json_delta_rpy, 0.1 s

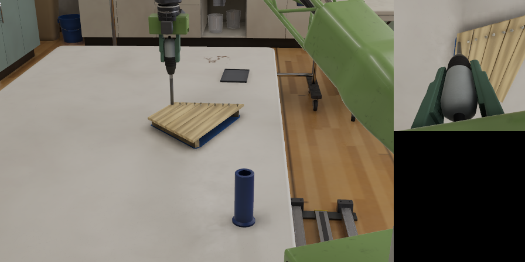R 1102 176 930, -1 0 -100, -40 -92 0, 33. Base. Camera -443 530 1381, 89 -25 -39, -28 -96 -2

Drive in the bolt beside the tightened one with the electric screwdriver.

{"arm": {"position": {"x": -2.2, "y": -4.5, "z": 3.4}, "grip": 0.22}}
